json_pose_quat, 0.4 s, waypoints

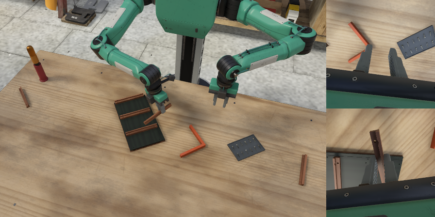R 641 31 120, 3 25 -97, 56 80 22, 13. L 603 284 212, 0 0 -100, -1 100 0, 31. Base. Camera 1424 278 1122, -61 -19 -77, -30 95 0
{"right": {"position": [0.641, 0.031, 0.120], "rotation": [0.024, -0.290, -0.949, -0.125], "gripper": 0.013}, "left": {"position": [0.603, 0.284, 0.212], "rotation": [0.000, -0.003, 1.000, 0.000], "gripper": 0.031}, "base": [0.000, 0.000, 0.000]}

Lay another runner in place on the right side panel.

{"right": {"position": [0.674, -0.036, 0.080], "rotation": [0.002, -0.429, -0.903, -0.011], "gripper": 0.000}, "left": {"position": [0.604, 0.283, 0.211]}}
